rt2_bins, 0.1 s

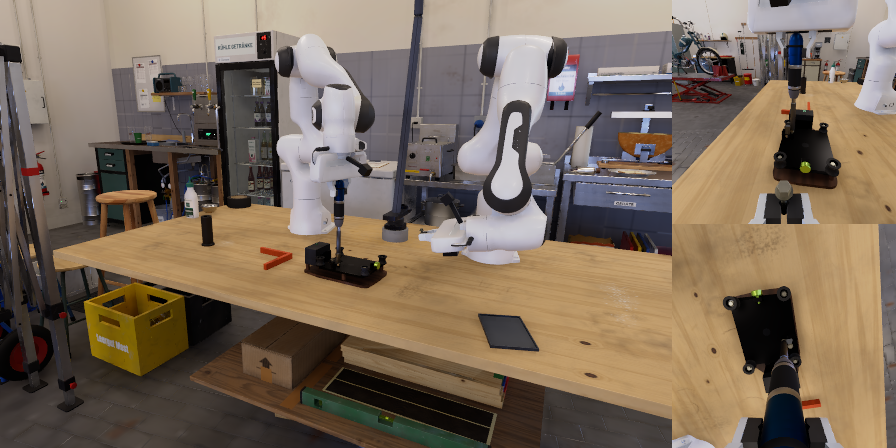R 460 -6 1019, 0 1 -100, 97 -24 0, 29. L 463 246 924, 8 -99 -15, -100 -8 1, 4. Camera 1516 540 1229, -86 -45 -25, -47 88 0

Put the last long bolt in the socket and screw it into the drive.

0 128 128 128 128 128 128 255 128 127 128 128 128 128 255
